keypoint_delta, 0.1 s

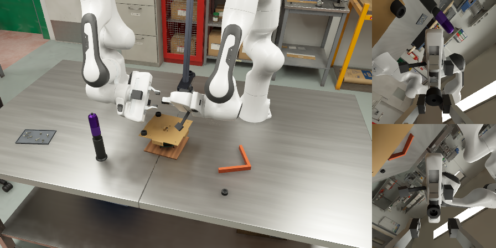R -116 653 1014, 97 0 -24, 17 -71 68, 42. L -71 653 1003, -97 1 24, -18 -71 -69, 23. Camera 1653, 0 61 80, 100 -1 0

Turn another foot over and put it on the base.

R500500500 L499500501504516515496483483
